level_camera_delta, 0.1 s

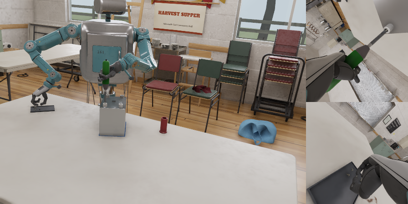R -706 675 1705, -6 100 -5, -79 -7 -61, 3, tips 18 34 106, 18 60 108, 6 44 74. L -219 364 1346, -8 18 -98, 98 -15 -11, 0, tips 18 -62 117, 22 -68 124, 5 -38 120. Base. Camera 1459, 2 33 94, 100 -7 0

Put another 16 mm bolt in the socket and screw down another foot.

R500500500500500500501t500499500i500500500m500500500 L500500501501500500500t505484490i498516494m500504498
